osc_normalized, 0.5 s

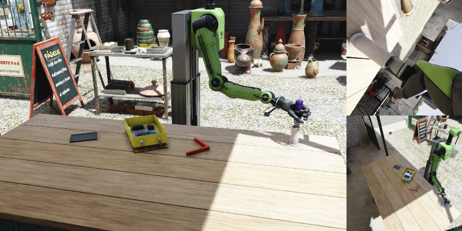R 680 -406 926, 65 -74 -16, 72 67 -16, 0, tips 32 35 123, 21 50 115, 5 45 102, -10 34 87. Base. Camera 774 -2122 1590, -39 84 -37, 91 41 -3

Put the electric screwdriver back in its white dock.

[-0.001, 0.003, 0.004, 0.000, 0.000, 0.000, -1.00, -0.054, -0.119, -0.028, -0.011, 0.140, -0.024, -0.003, 0.218, 0.022, 0.001, 0.311, 0.043, 0.000, 0.000, 0.000]
